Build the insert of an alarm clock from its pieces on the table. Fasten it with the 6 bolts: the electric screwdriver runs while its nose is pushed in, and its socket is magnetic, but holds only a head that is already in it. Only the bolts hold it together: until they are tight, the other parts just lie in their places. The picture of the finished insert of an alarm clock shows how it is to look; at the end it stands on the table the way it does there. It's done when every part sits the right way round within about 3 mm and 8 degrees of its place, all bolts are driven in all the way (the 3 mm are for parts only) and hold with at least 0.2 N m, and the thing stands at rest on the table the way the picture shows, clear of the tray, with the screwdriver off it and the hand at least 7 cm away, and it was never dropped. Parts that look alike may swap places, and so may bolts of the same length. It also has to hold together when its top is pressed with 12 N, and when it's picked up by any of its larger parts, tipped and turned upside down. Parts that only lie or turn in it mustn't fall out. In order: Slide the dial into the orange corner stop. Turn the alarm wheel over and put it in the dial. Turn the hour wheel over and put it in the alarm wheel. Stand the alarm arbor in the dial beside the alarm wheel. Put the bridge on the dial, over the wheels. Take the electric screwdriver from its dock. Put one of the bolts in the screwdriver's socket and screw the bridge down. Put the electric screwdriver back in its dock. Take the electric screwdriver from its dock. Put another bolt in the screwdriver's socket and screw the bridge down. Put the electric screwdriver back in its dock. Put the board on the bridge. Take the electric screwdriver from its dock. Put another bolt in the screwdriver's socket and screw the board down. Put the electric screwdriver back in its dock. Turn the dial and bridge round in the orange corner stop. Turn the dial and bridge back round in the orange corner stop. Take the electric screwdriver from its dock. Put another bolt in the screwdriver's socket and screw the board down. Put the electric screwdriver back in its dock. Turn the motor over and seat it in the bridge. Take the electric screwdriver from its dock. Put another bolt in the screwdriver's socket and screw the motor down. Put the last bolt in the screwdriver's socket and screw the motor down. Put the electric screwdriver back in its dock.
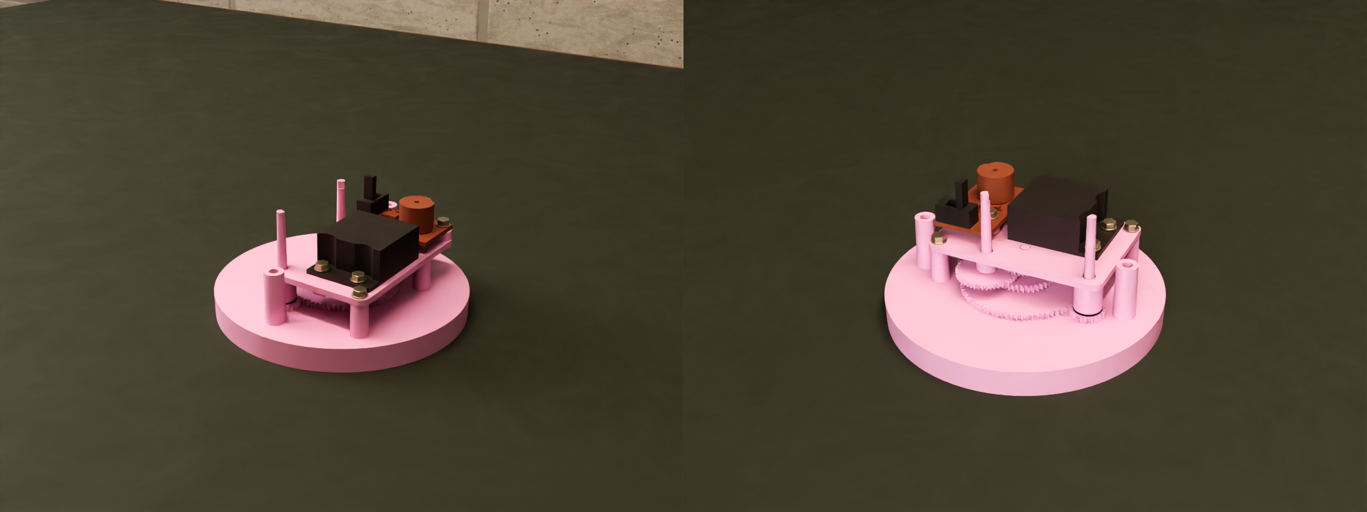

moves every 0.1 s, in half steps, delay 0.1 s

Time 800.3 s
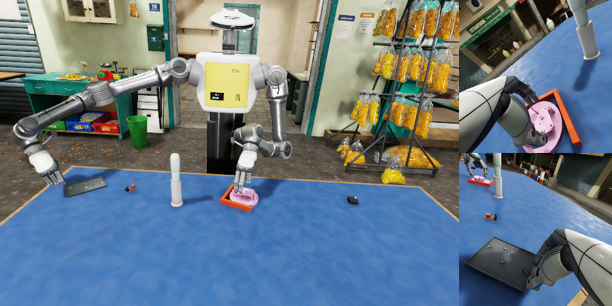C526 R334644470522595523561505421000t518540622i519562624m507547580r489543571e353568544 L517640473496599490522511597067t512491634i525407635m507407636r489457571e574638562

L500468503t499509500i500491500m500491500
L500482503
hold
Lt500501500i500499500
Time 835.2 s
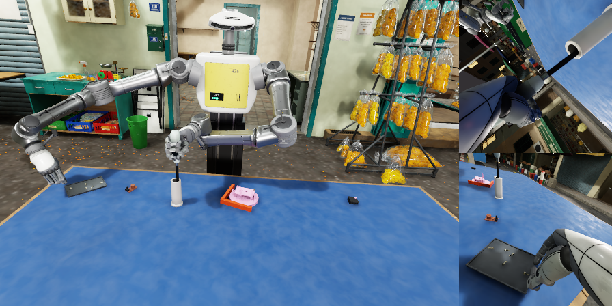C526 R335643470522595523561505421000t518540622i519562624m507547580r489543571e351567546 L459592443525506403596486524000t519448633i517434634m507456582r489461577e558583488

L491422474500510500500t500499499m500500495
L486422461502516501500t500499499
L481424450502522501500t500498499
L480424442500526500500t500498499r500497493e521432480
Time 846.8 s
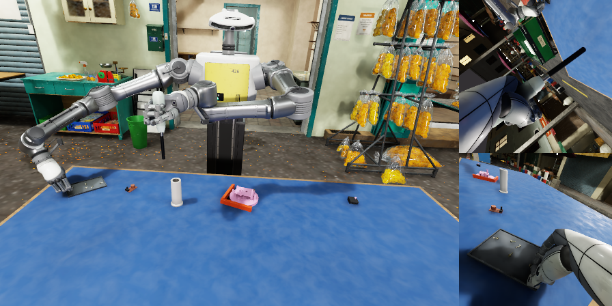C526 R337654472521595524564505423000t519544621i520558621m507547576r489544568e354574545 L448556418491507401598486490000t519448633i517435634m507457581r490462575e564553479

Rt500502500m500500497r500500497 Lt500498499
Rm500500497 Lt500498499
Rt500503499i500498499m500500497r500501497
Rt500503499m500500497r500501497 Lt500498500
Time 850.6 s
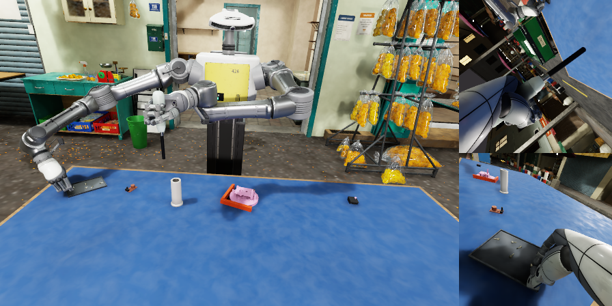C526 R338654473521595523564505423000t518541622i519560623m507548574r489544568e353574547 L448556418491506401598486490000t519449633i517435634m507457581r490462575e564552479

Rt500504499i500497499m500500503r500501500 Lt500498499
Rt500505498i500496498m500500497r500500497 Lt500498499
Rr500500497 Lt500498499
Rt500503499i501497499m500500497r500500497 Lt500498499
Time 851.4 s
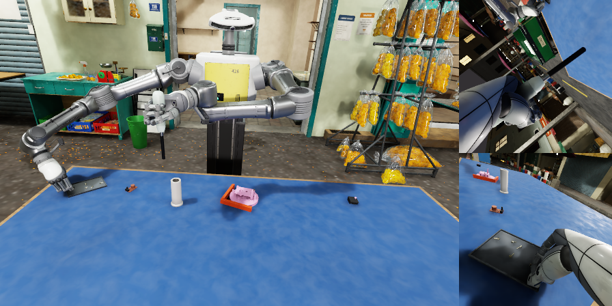C526 R338654473521595523564505423000t519544621i520557622m507547573r489544565e353574547 L448556418491506401598486490000t519449633i517435634m507457581r490462575e564552479

Rm500500497r500501497 Lt500498499
Rt500503499m500500497 Lt500498499
Rm500501498r500501498 Lt500498499
Rt500504499m500501498 Lt500498499
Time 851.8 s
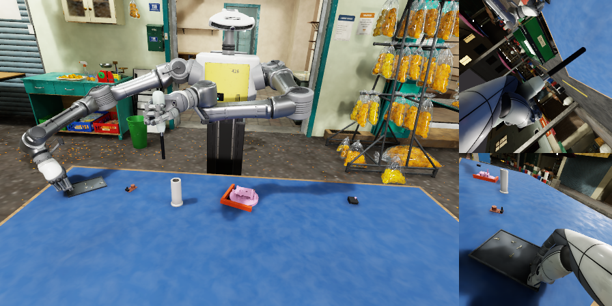C526 R338654473521595523564505423000t519544621i520557622m507547569r489545561e353574547 L448556418491506401598486490000t519449633i517435634m507457581r490462575e564552479

R502496504t500504499r500501499 Lt500498499
Lt500498499
R503494502i501496499 Lt500498500
Rt500503499 Lt500498500
R503494502t500504499 Lt500498499
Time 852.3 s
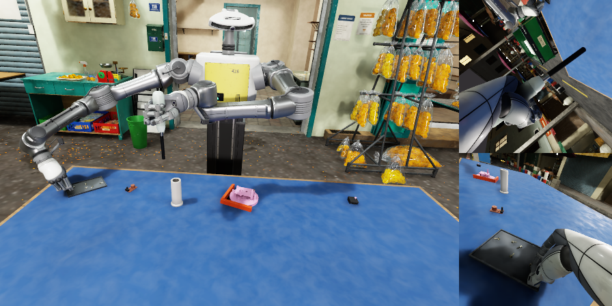C526 R338654473521595524564505423000t519545622i520557622m507548568r489546560e353573547 L448556418491507401598486490000t519449633i517435634m507457581r490462575e564552479

R503492502t500505498 Lt500498499
Ri500496498 Lt500498499
Lt500498499
Lt500498499
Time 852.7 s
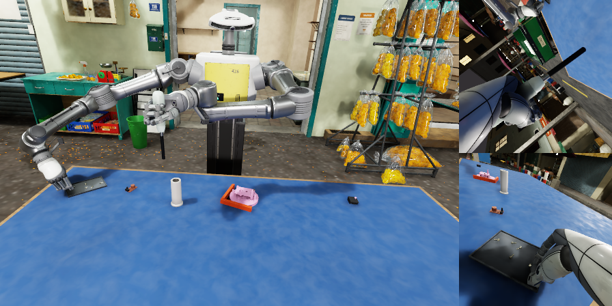C526 R338653473521595523564505423000t519545622i520557623m507548568r489546560e353573547 L448556418491506401598486490000t519449633i517435634m507457581r490462575e564552479

Lt500498499
Lt500498500
Lt500498500
Lt500498499
Lt500498499
Lt500498499
Lt500498499
Lt500498499
Lt500498499
Lt500498500
Lt500498500
Lt500498499
Lt500498499
Lt500498499
Lt500498499
Lt500498499
Lt500498499
Lt500498500
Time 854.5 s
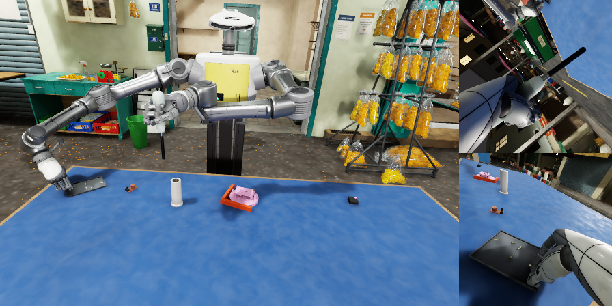C526 R338653473521595524564505423000t519545622i520557623m507548568r489546560e353573547 L448556418491507401598486490000t519449633i517435634m507457581r490462575e564552479

Lt500498500
Lt500498499
Lt500498499
Lt500498499
Lt500498499
Lt500498499
Lt500498499
Lt500498500
Lt500498500
Lt500498499
Lt500498499
Lt500498499
Lt500498499
Lt500498499
Lt500498499
Lt500498500
Lt500498500
hold
Lt500498499
Lt500498499
Lt500498499
Lt500498499
Lt500498499
Lt500498499
Lt500498499
hold
Lt500498500
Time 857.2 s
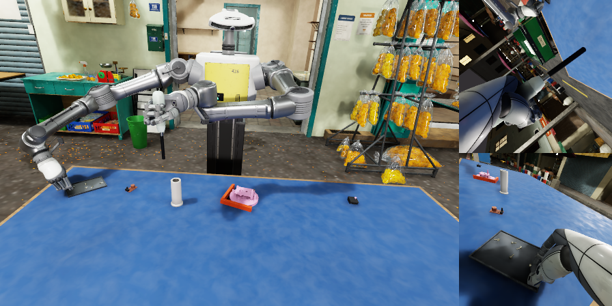C526 R338653473521595524564505423000t519545622i520557623m507548568r489546560e353573547 L448556418491507401598486490000t519449633i517435634m507457581r490462575e564552479

hold
Lt500498499
Lt500498499
Lt500498499
Lt500498499
Lt500498499
Lt500498499
hold
Lt500498500
hold
Lt500498499
Lt500498499
Lt500498499
Lt500498499
Lt500498499
Lt500498499
Lt500498500
hold
Lt500498499
Lt500498499
R503500502 Lt500498499
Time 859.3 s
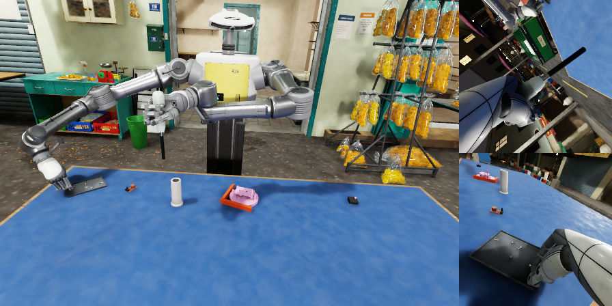C526 R338653473521595524564505423000t519545622i520557623m507548568r489546560e353573547 L448556418491507401598486490000t519449633i517435634m507457581r490462575e564552479

Rt500502499i500498499 Lt500498499
Rt500499500i500501500 Lt500498499
Lt500498499
Rt500499500 Lt500498500
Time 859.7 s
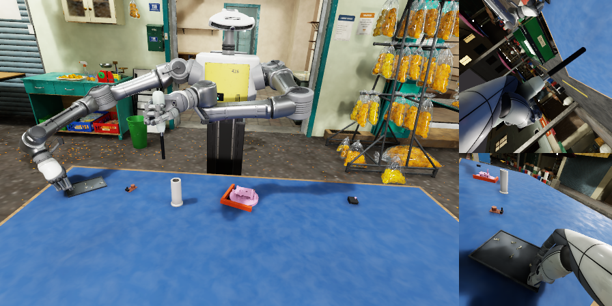C526 R338653473521595524564505423000t519544622i520557623m507548568r489546560e353573547 L448556418491507401598486490000t519449633i517435634m507457581r490462575e564552479

R504498505t500497500i500503500m500500502r500499502
R507498507t499496500i499504500m500499506r500498505 Lt500498499
Rt499496500i499504501m500499506r500497507 Lt500498499
R504498505t499496501m500500503r500499506 Lt500498499
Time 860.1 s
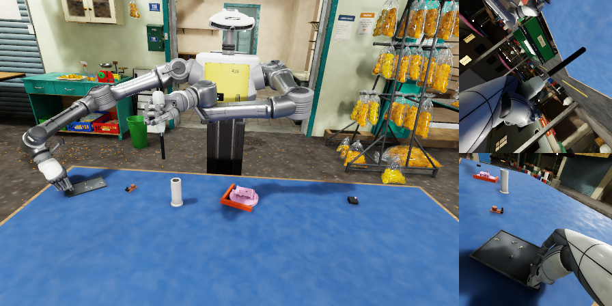C526 R339654473521595524564505423000t518542622i519560623m507548570r489545562e353573548 L448556418491507401598486490000t519449633i517435634m507457581r490462575e564552479

R503500502m499500502 Lt500498499
Rt500499500i500502501m499500502 Lt500498499
Lt500498499
Rm500500502 Lt500498500
Rt500499501m500500502
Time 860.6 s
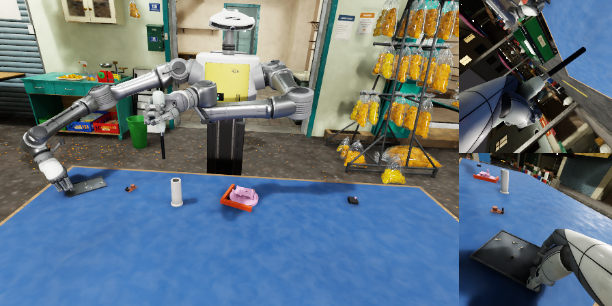C526 R339654473521595523564505423000t518539622i519561623m507547575r489544568e353573548 L448556418491507401598486490000t519449633i517435634m507457581r490462575e564552479

Ri499503502 Lt500498499
Lt500498499
Lt500498499
Ri499503502 Lt500498499
Lt500498499
Lt500498499
Ri499504502
Lt500498500
hold
Lt500498499
Lt500498499
Ri498504503 Lt500498499
Lt500498499
Lt500498499
Ri498505502 Lt500498499
Lt500498500
Lt500498500
Lt500498499
Lt500498499
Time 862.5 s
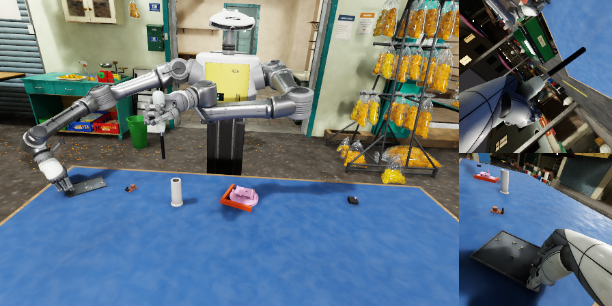C526 R339653473521595523564505423000t518539622i519562623m507547577r489544568e353573548 L448556418491506401598486490000t519449633i517435634m507457581r490462575e564553479

Lt500498499
Lt500498499
Rt500500499 Lt500498499
Lt500498499
Lt500498500
Rt500500501 Lt500498500
Rt500500501i498505503 Lt500498499
Lt500498499
Lt500498499
Lt500498499
Lt500498499
Rt500501500i499503502m500500504r500499503 Lt500498499
Rt500502499i500499500m500500503 Lt500498500
Rt500503499i500498499m500501500r500500499 Lt500498500
Rt500503499i500498499m500500497 Lt500498499
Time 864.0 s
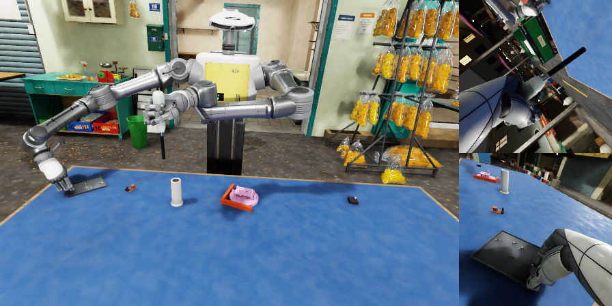C526 R339653473521595523564505423000t518540622i519562623m507546579r489543571e353573548 L448556418491506401598486490000t519449633i517435634m507457581r490462575e564552479

Ri500498500m500500497r500500497 Lt500498499
R502496504m500500497r500501497 Lt500498499
Lt500498499
R502500504t500501500i500499500 Lt500498499
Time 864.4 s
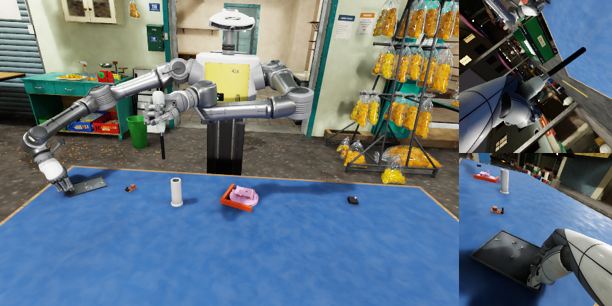C526 R339654473521595524564505423000t518542621i519559623m507547576r489544567e353573548 L448556418491507401598486490000t519449633i517435634m507457581r490462575e564552479

Rm500500499 Lt500498499
Lt500498500
Lt500498500
Rt500501500 Lt500498499
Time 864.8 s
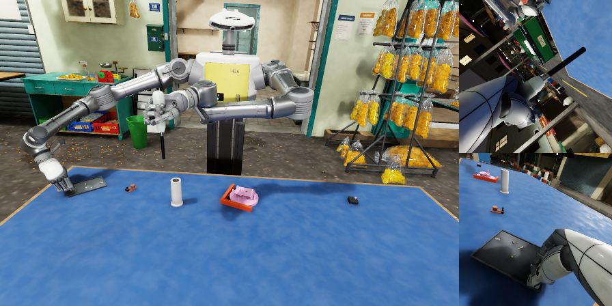C526 R339654473521595523564505423000t519543621i520558622m507547574r489545566e353574548 L448555418491506401598486490000t519449633i517435634m507457581r490462575e564552479

Lt500498499
Lt500498499
R502496504 Lt500498499
Lt500498499
R502494504i500499500 Lt500498499
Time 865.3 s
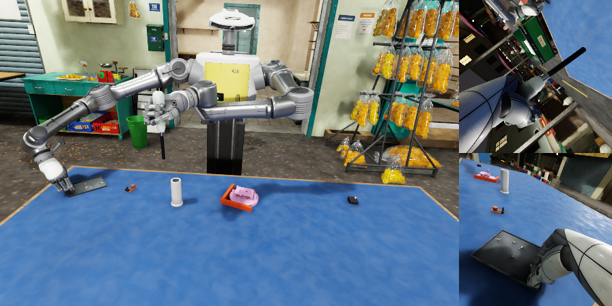C526 R339654474521595524564505423000t519543621i519558622m507547574r489545566e353573548 L448556418491507401598486490000t519449633i517435634m507457581r490462575e564552479

R503488502 Lt500498500
R503492502t500501500e504494488 Lt500498500
R503496502 Lt500498499
Re506510492 L503498502500500500500t500498499
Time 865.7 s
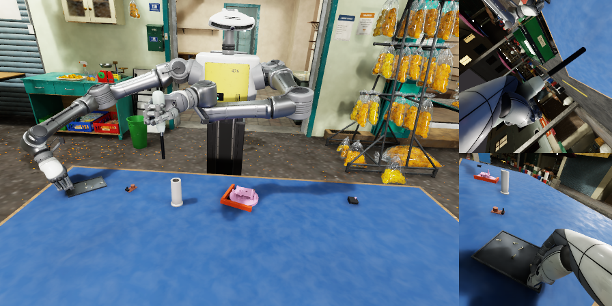C526 R339653474521595524564505423000t519543622i519558623m507547574r489545566e352572548 L448555418491506401598486490000t519449633i517435634m507457581r490462575e564552479

Ri500499500 Lt500498499
Rt500501500 Lt500498499
Lt500498499
Rt500502500 Lt500498499
Ri500498499 Lt500498500
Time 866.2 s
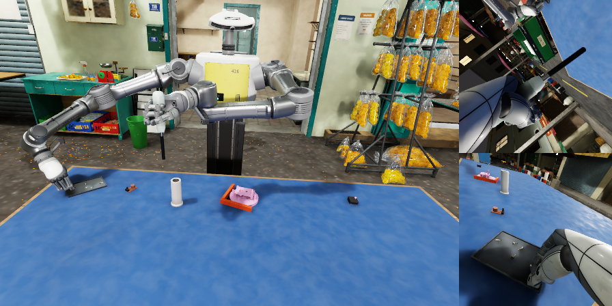C526 R339653474521595524564505423000t519544622i519558623m507547574r489545566e352573549 L448556418491506401598485490000t519449633i517435634m507457581r490462575e564553479

Lt500498500
Lt500498499
Rt500502499 Lt500498499
Rt500502499 Lt500498499
Lt500498499
Lt500498499
Lt500498499
Lt500498500
Lt500498500
Lt500498499
Lt500498499
Lt500498499
Lt500498499
Lt500498499
Lt500498499
Lt500498500
Lt500498500
Lt500498499
Lt500498499
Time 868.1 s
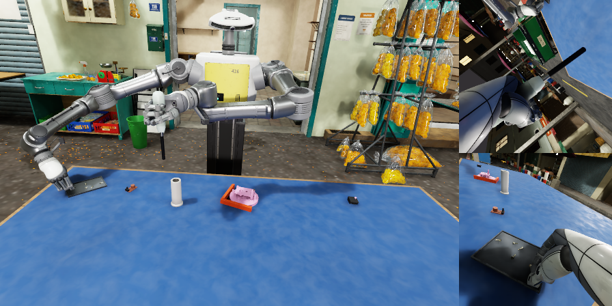C526 R339653474521595524564505423000t519544622i519558623m507547574r489545566e352573549 L448556418491506401598485490000t519449633i517435634m507457581r490462575e564553479

Lt500498499
Lt500498499
Lt500498499
Lt500498499
Lt500498500
Lt500498500
Lt500498499
Lt500498499
Lt500498499
Lt500498499
Lt500498499
Lt500498499
Lt500498500
Lt500498500
Lt500498499
Lt500498499
Lt500498499
Lt500498499
Lt500498499
Lt500498499
Lt500498500
Lt500498500
Rt499500500i500499500m500500501r500500501 Lt500498499
Rt500497500i500502500m500500502r500499503 Lt500498499
Rt499495501i499504501r500499505 Lt500498499
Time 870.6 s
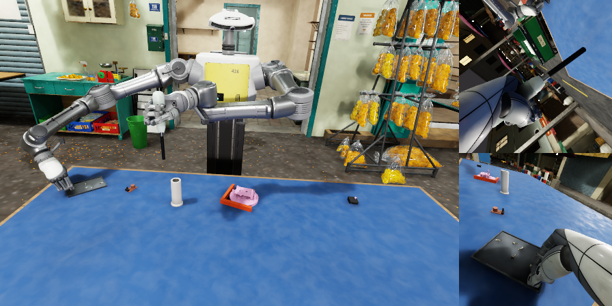C526 R339653474521595524564505423000t519544622i519558623m507547574r489544566e352573549 L448556418491506401598485490000t519449633i517435634m507457581r490462575e564553479

Rm500500502 Lt500498499
Rm500500502 Lt500498499
Ri500501500m500500502r500500501 Lt500498499
Rt500499500m500500502 Lt500498500
Rm500500502 Lt500498500
Rm500500502 Lt500498499
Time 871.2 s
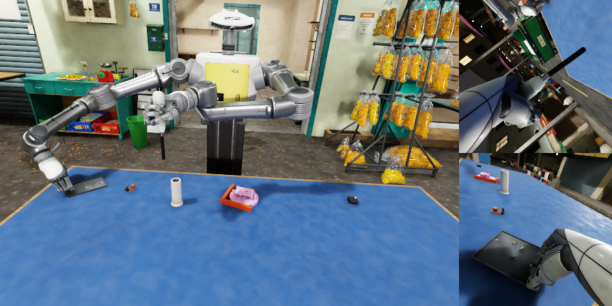C526 R339653474521595524564505423000t518539623i519562624m507547578r489543571e352573549 L448556418491506401598485490000t519449633i517435634m507457581r490462575e564553479

Rm499500502 Lt500498499
Lt500498499
Lt500498499
Lt500498499
Lt500498499
Lt500498500
Lt500498500
hold
Lt500498499
Lt500498499
Lt500498499
Lt500498499
Lt500498499
Lt500498499
Lt500498499
hold
Lt500498500
hold
Lt500498499
Lt500498499
Lt500498499
Lt500498499
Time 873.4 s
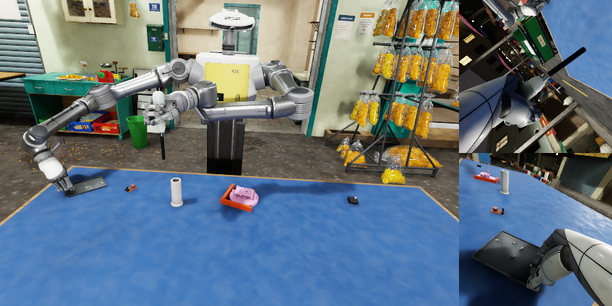C526 R339653474521595524564505423000t518539623i519562624m506547580r489543571e352573549 L448556418491506401598485490000t519449633i517435634m507457581r490462575e564553479

Lt500498499
Lt500498499
hold
Lt500498500
hold
Lt500498499
Lt500498499
Lt500498499
Lt500498499
Lt500498499
Lt500498499
Lt500498500
hold
Lt500498499
Lt500498499
Lt500498499
Lt500498499
Lt500498499
R505496503 Lt500498499
R508496506 Lt500498500
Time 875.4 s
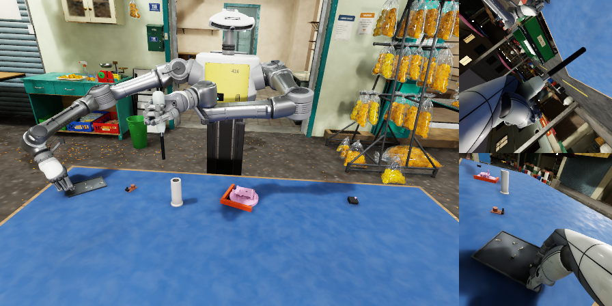C526 R339653474521595524564505423000t518539623i519562624m506547580r489543571e352573549 L448556418491506401598485490000t519449633i517435634m507457581r490462575e564553479

R507498505
R504500505 Lt500498499
R503502502 Lt500498499
R503502502 Lt500498499
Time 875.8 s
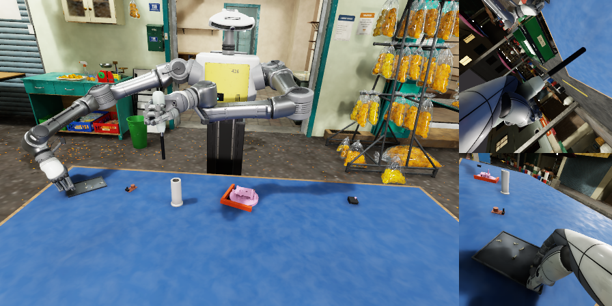C526 R339653474521595523564505423000t518539623i519562624m506547580r489543571e352573550 L448556418491506401598485490000t519449633i517435634m507457581r490462575e564553479

Lt500498499
Lt500498499
Ri499501501 Lt500498499
Lt500498500
hold
Lt500498499
Ri499502501 Lt500498499
Lt500498499
Lt500498499
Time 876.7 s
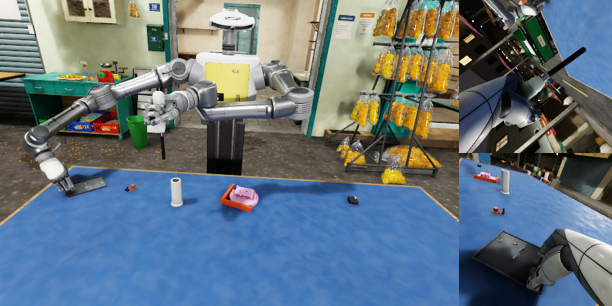C526 R340653474521595523564505423000t518539622i519562623m506547580r489543571e352573549 L448556418491506401598485490000t519449633i517435634m507457581r490462575e564553479

Lt500498499
Lt500498499
Ri499502502
Lt500498500
Ri499503502
Lt500498499
Lt500498499
Lt500498499
Lt500498499
Lt500498499
Ri499504502 Lt500498499
Lt500498500
Rt500500499
Lt500498499
Lt500498499
Rt500500501i499504502 Lt500498499
Rt500500501 Lt500498499
Lt500498499
Ri499505502 Lt500498499
Lt500498500
hold
Lt500498499
Ri498504503 Lt500498499
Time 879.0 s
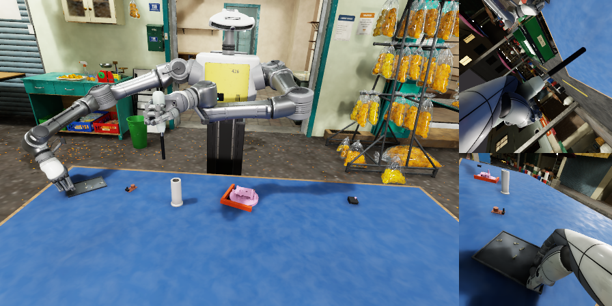C526 R339653474521595523564505423000t518539622i519562623m506547580r489543571e352573549 L448556418491506401598485490000t519449633i517435634m507457581r490462575e564553479

Lt500498499
Lt500498499
R502502504 Lt500498499
Rt500502500i499501502 Lt500498499
Rt500503499i500498499 Lt500498500
R502504504t501505498i501495498m500500497r500500497
Rt500506498i501494497m500500496 Lt500498499
Rt500505499r500500497 Lt500498499
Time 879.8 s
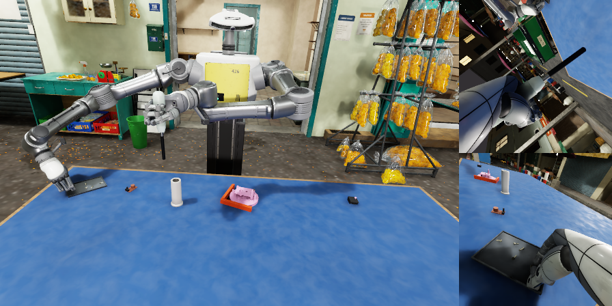C526 R340654474521595523564504423000t518542622i519560623m506546579r489543571e352573549 L448556418491506401598485490000t519449633i517435634m507457581r490462575e564553479

Rt500503499m500500497r500500497 L502496504t500498499
Rt500502500m500500497r500500497 Lt500498499
Ri501497499m500500497r500500497 Lt500498499
Rm500500497r500501497 Lt500498499
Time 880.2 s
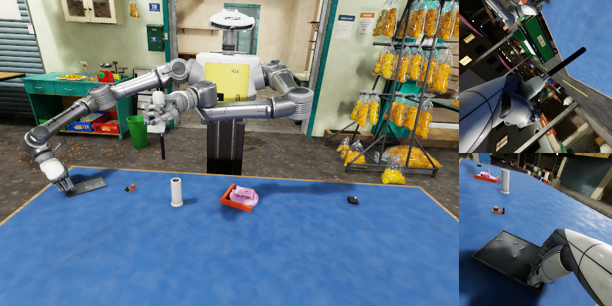C526 R339654474521595523564505423000t519545621i520558622m507546574r489544566e352573549 L448556418491506401598485490000t519449633i517435634m507457581r490462575e564553479

Rt500502499m500500497r500501497
Rt500503499i500497499m500500497r500501497 Lt500498500
Rt500503499m500501497
Rt500503499r500501498 Lt500498499
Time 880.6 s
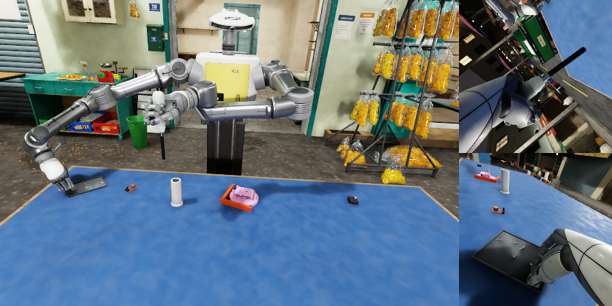C526 R339654474521595523564505423000t519545621i520557622m507546571r489545563e352573549 L448556418491506401598485490000t519449633i517435634m507457581r490462575e564553479

Rt500503499 Lt500498499
Rt500503499m500501499r500501499 Lt500498499
R502498504t500503499r500501499 Lt500498499
R502496504t500503499 Lt500498499
Rt500503499 Lt500498499
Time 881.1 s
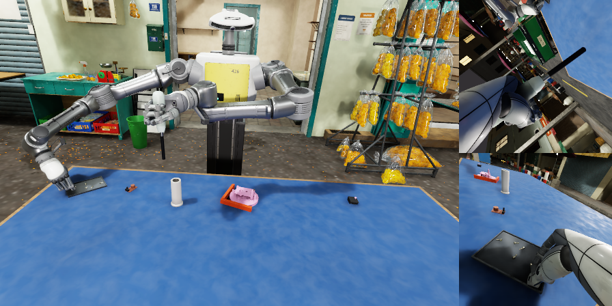C526 R339654474521595523564505423000t519545621i520557622m507548568r489546560e352573549 L448556418491506401598485490000t519449633i517435634m507457581r490462575e564553479

R503496502t500503499 Lt500498500
R503494502t500503499
R503494502t500503499 Lt500498499
R503494502i500497499 Lt500498499
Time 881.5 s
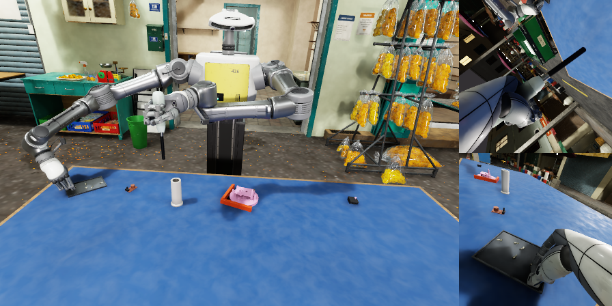C526 R339654474521595524564505423000t519545621i520557622m507548568r489546560e352573550 L448556418491506401598485490000t519449633i517435634m507457581r490462575e564553479

R505492503t500504499 Lt500498499
Rt500504499 Lt500498499
Lt500498499
Rt500504498i501496498 Lt500498499
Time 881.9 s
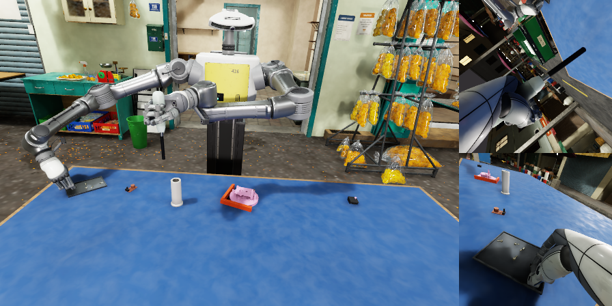C526 R340653474521595524564505423000t519545622i520557622m507548568r489546560e351573550 L448556418491506401598485490000t519449633i517435634m507457581r490462575e564553479

Rt500504498 Lt500498500
Rt500504498
Rt500504498 Lt500498499
Rt500504498 Lt500498499
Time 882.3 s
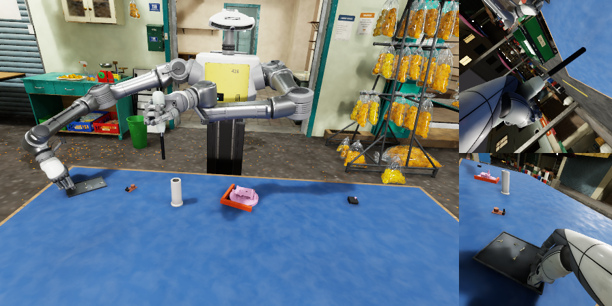C526 R340653474521595524564505423000t519545622i520557622m507548568r489546560e352573550 L448556418491506401598485490000t519449633i517435634m507457581r490462575e564553479

Rt500504498 Lt500498499
Lt500498499
Lt500498499
Lt500498499
Lt500498500
hold
Lt500498499
Lt500498499
Lt500498499
Lt500498499
Lt500498499
Lt500498499
hold
Lt500498500
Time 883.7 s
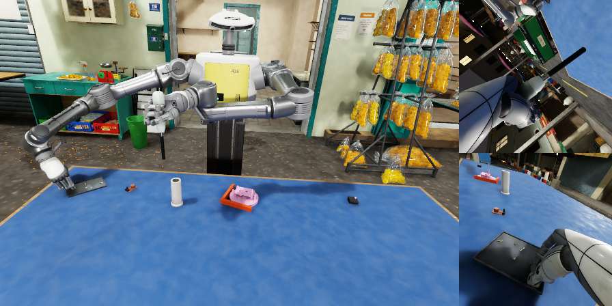C526 R340653474521595524564505423000t519545622i520557622m507548568r489546560e352573550 L448556418491506401598485490000t519449633i517435634m507457581r490462575e564553479

hold
Lt500498499
Ri500496499 Lt500498499
Lt500498499
Lt500498499
Lt500498499
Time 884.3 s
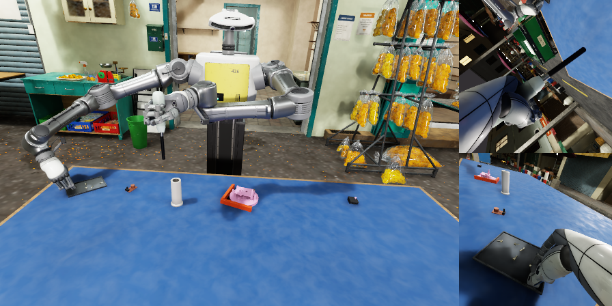C526 R340653474521595524564505423000t519544622i520557623m507548568r489546560e352573550 L448556418491506401598485490000t519449633i517435634m507457581r490462575e564553479

Lt500498499
Lt500498500
hold
Lt500498499
Lt500498499
Lt500498499
Lt500498499
Lt500498499
Lt500498499
Lt500498500
hold
Lt500498499
R503494502t501507497i501494497 Lt500498499
R503492502t501508497 Lt500498499
R509486501501500498500t501508497i501493497 Lt500498499
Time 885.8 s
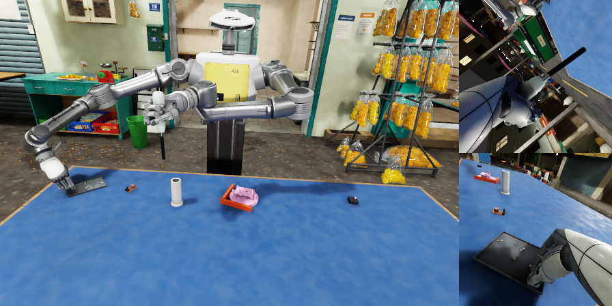C526 R340653474521595524564505423000t519544622i520556623m507548568r489546560e351573550 L448556418491506401598485490000t519449633i517435634m507457581r490462575e564553479

R516478499502502497500t501508497 Lt500498499
R530472492504504491500 Lt500498499
R549468483508506481500t501508496 Lt500498500
R567464474513508475500t501508496
